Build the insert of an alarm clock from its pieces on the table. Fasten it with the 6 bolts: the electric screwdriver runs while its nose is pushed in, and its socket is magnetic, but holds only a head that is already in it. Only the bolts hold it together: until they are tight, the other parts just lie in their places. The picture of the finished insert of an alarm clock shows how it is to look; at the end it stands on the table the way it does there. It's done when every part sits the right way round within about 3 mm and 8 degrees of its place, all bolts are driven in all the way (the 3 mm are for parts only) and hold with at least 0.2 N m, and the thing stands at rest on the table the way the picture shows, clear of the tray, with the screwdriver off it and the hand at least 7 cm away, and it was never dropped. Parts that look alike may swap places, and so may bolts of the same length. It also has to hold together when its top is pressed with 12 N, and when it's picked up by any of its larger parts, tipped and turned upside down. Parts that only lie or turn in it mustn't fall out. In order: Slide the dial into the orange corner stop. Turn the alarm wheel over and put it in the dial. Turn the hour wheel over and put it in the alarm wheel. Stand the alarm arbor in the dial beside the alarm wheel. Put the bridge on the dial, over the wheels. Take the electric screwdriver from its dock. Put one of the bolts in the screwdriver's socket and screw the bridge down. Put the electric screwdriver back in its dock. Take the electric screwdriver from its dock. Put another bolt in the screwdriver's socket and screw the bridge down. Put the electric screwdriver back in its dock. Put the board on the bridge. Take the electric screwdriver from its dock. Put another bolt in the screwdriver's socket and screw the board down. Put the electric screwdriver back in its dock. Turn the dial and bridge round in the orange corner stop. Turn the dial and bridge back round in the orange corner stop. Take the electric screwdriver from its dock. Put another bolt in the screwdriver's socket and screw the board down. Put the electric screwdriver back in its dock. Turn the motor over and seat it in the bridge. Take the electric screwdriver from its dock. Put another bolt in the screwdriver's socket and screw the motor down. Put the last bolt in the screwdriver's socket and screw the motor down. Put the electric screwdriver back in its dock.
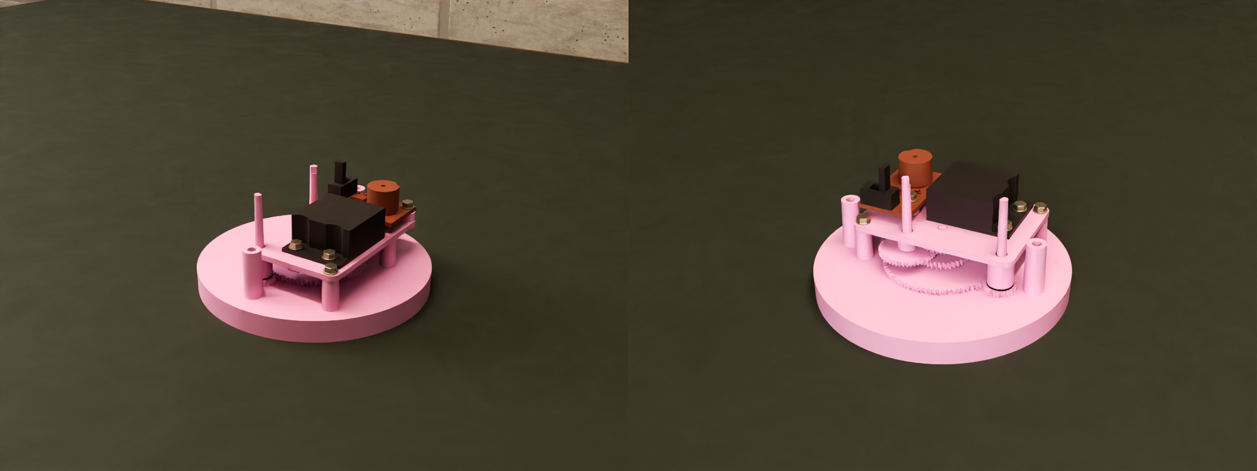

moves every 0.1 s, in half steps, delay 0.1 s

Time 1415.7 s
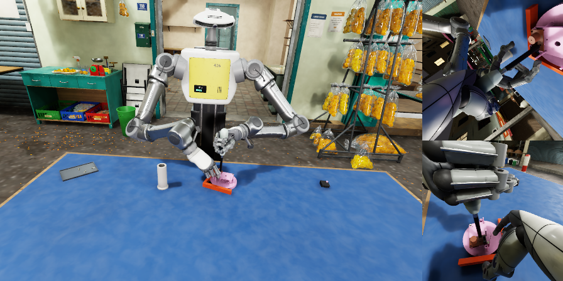C526 R505641470528585544567516428043t512510631i516591632m507547580r489544571e411618525 L513608459479511403597489477000t518453633i518440634m507458581r490461576e620611548

Lt500497499
Lt500497499
Lt500497499
Lt500497499
Lt500497499
Lt500497499
Lt500497499
Lt500497499
Lt500497499
Lt500497499
Lt500497499
Lt500497499
Lt500497499
Lt500497499
Lt500497499
Lt500497499
Lt500497499
Lt500497499
Lt500497499
Lt500497499
Lt500497499
Lt500497499
Lt500497499
Lt500497499
Lt500497499
Lt500497499
Lt500497499
Lt500497499
Lt500497499
Lt500497499
Lt500497499
Lt500497499
Lt500497499
Lt500497499
Lt500497499
Lt500497499
Lt500497499
Lt500497499
Lt500497499
Lt500497499
Lt500497499
Lt500497499
Lt500497499
Lt500497499
Lt500497499
Lt500497499
Lt500497499
Lt500497499
Lt500497499
Lt500497499
Lt500497499
Lt500497499
Lt500497499
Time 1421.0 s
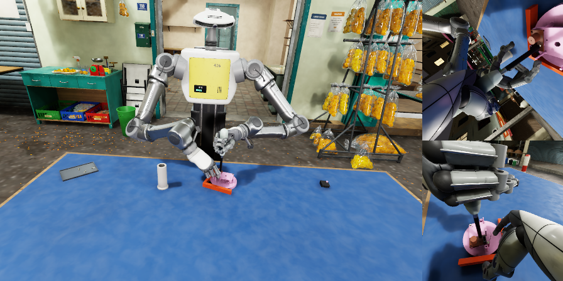C526 R505641470528585544567516428043t512510631i516591632m507547580r489544571e411618525 L513608459478511403597489477000t518453633i518440634m507458581r490461576e620611548

Lt500497499
Lt500497499
Lt500497499
Lt500497499
Lt500497499
Lt500497499
Lt500497499
Lt500497499
Lt500497499
Lt500497499
Lt500497499
Lt500497499
Lt500497499
Lt500497499
Lt500497499
Lt500497499
Lt500497499
Lt500497499
Lt500497499
Lt500497499
Lt500497499
Lt500497499
L498498503t500497499
Lt500497499
Lt500497499
